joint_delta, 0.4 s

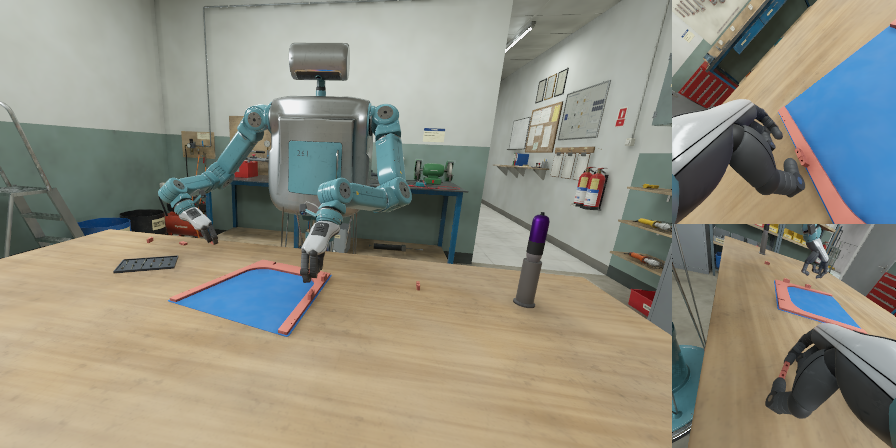R joints -5 39 5 99 82 -79 -48, 318 -304 20, -28 24 -93, 61 79 2, 13, tips 17 28 106, 17 67 108, 6 45 63. L joints 39 13 -38 81 10 -68 33, 585 117 53, 1 -2 -100, -100 7 -2, 21, tips 17 -21 106, 17 -72 108, 6 -44 74. Torso joints 319. Base. Camera 1230 280 353, -96 -17 -24, -18 98 4

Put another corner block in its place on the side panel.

R556468486521429552659487t501504499i501495498m500500500 L500500500500500500500501t500500500i500500500m500500500 B500500500
